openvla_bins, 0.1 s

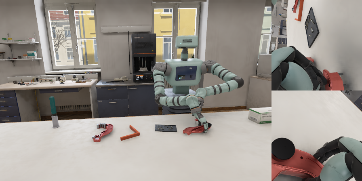R 443 255 1058, 15 92 36, 26 32 -91, 39, tips 13 15 104, 17 66 105, 3 66 105. L 442 199 1159, 19 94 -27, 95 -10 30, 0, tips 17 -37 68, 16 -30 100, 5 -37 63. Base. Camera 515, -3 -97 -22

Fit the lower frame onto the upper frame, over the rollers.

128 128 128 128 128 128 68 128 132 126 128 125 127 128 126 127 128 128 128 128 128 128 0 128 128 128 127 127 128 128 128 128 128 128 128
